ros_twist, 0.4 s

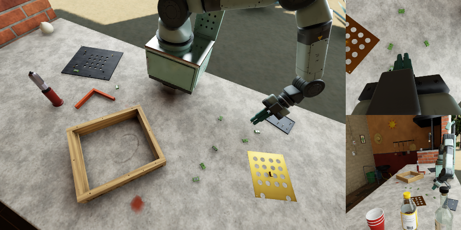R 111 431 78, 47 -40 -78, -38 -89 23, 6. Camera 604 231 644, -51 -19 -84, -44 89 6

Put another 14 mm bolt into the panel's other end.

twist: {linear: {x: 0.132, y: -0.200, z: 0.019}, angular: {x: -0.19, y: 0.35, z: -0.01}}
gripper: {position: 0.000}
